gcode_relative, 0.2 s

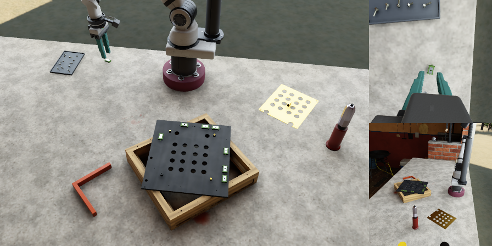R -58 -340 44, -2 6 -100, -98 21 3, 26. Camera 1135 170 966, -67 -10 -73, -15 99 0

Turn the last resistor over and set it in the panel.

G91 G1 X-1.1 Y-1.1 Z-7.5 A-2.4 B-1.0 C-5.9 S24.7
